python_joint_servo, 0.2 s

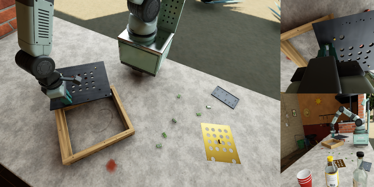R joints 23 47 10 101 -14 34 41, 477 -160 131, -1 0 -100, -71 -70 1, 15. Camera 604 231 644, -51 -19 -84, -44 89 6
arm.servo_j([0.397, 0.816, 0.181, 1.762, -0.240, 0.600, 0.723])
arm.gripper.move(0.015)

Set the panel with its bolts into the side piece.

arm.servo_j([0.324, 0.865, 0.183, 1.655, -0.242, 0.669, 0.741])
arm.gripper.move(0.000)
